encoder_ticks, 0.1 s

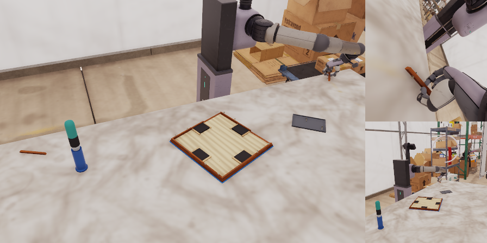R joints 87 49 72 57 -54 -99 -136, 474 -291 8, 0 2 -100, -78 62 1, 0, tips 15 30 90, 15 48 91, 6 38 53, -8 36 47. Torso joints 672. Base. Camera -857 -1492 914, 27 74 -61, 94 -35 0
3039,2604,2873,2700,1428,920,500,0,15,30,90,15,48,91,6,38,53,-8,36,47,672,0,0,2048

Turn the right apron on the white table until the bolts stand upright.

3048,2569,2856,2700,1392,884,412,0,16,36,88,16,43,88,6,37,53,-8,35,47,672,0,0,2048
